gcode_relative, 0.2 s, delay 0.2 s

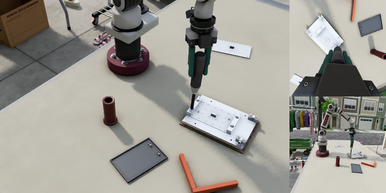R 360 -85 198, 11 -9 -99, -64 -77 0, 33. Camera 716 -785 821, -45 57 -69, 77 63 1

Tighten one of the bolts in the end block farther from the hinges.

G91 G1 X0.3 Y0.2 Z-0.4 A0.0 B0.0 C0.0 S0.6
